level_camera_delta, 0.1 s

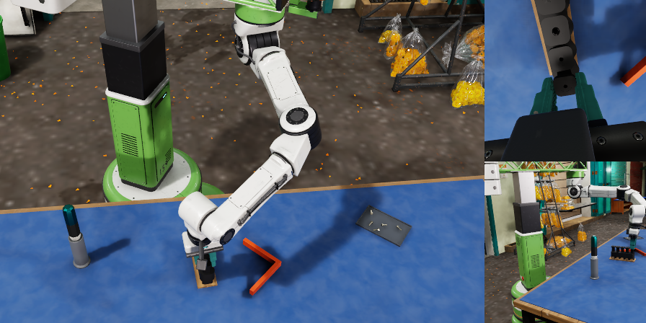R -43 1178 864, 7 99 10, 97 -9 23, 27. Base. Camera 1275, 3 68 73, 100 -5 0

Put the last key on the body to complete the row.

R499502501500500500491 B500500500
